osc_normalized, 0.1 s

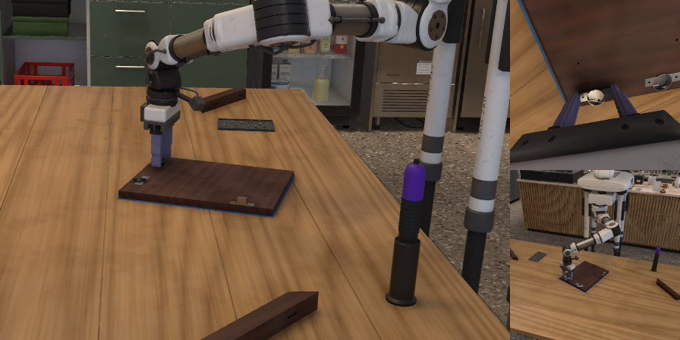R 744 -98 35, 1 -2 -100, 34 94 -1, 56. Base. Camera 808 1668 591, -14 -94 -31, -99 14 5

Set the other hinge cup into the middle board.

[0.001, 0.000, 0.000, 0.010, 0.017, 0.000, 0.16, 0.000, 0.000, 0.000]
